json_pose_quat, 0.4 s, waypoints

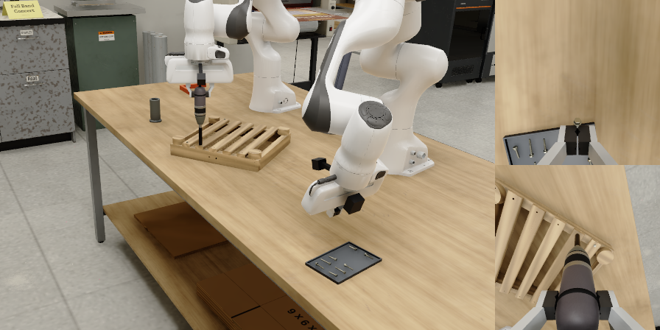R 565 36 219, 0 0 -100, 91 -40 0, 35. L 523 642 84, -3 -35 -93, -100 -2 4, 2. Camera 1286 1488 658, -49 -79 -38, -86 52 3
{"right": {"position": [0.565, 0.036, 0.219], "rotation": [0.001, -0.838, -0.546, -0.001], "gripper": 0.035}, "left": {"position": [0.523, 0.642, 0.084], "rotation": [0.140, 0.703, -0.687, 0.115], "gripper": 0.002}}

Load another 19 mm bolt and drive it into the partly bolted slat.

{"right": {"position": [0.565, 0.035, 0.215], "rotation": [-0.001, -0.838, -0.546, 0.001], "gripper": 0.000}, "left": {"position": [0.508, 0.546, 0.107], "rotation": [0.265, 0.661, -0.666, 0.222], "gripper": 0.000}}
